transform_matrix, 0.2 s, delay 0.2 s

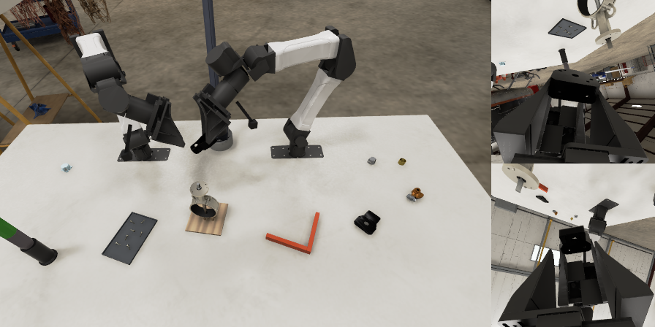R 247 -70 244, -7 85 -53, -83 -34 -43, 59. L 223 5 234, 53 -67 -52, 84 33 43, 58. Camera 752 130 717, -66 -3 -75, 0 100 -3
right matrix: 0.546 -0.835 -0.071 0.247 -0.408 -0.339 0.848 -0.070 -0.732 -0.434 -0.526 0.244; gripper: 0.059
left matrix: 0.112 0.841 0.529 0.223 0.667 0.331 -0.668 0.005 -0.736 0.427 -0.524 0.234; gripper: 0.058

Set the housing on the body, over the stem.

right matrix: 0.546 -0.835 -0.066 0.248 -0.409 -0.335 0.849 -0.071 -0.731 -0.437 -0.524 0.245
left matrix: 0.111 0.840 0.531 0.223 0.665 0.335 -0.668 0.004 -0.739 0.427 -0.521 0.235; gripper: 0.054
